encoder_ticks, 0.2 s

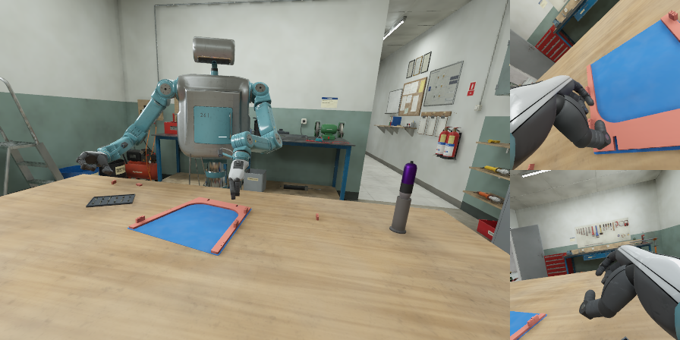R joints 2 37 -3 91 -35 6 123, 554 -357 133, 69 58 -43, 72 -53 44, 21, tips 17 22 107, 17 72 108, 6 44 74. L joints 39 13 -38 82 10 -68 33, 585 117 53, 1 -2 -100, -100 7 -2, 21, tips 17 -21 106, 17 -72 108, 6 -44 74. Torso joints 318. Base. Camera 1373 117 353, -97 9 -24, 8 100 4
2067,2464,2014,3078,1654,2116,3442,21,17,22,107,17,72,108,6,44,74,2496,2193,1620,2976,2165,1277,2422,21,17,-21,106,17,-72,108,6,-44,74,318,0,0,2048

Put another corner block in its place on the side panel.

2097,2534,1964,3018,1716,2316,3381,21,17,22,107,17,72,108,6,44,74,2496,2193,1620,2976,2166,1276,2422,22,17,-22,106,16,-72,108,6,-44,74,318,0,0,2048
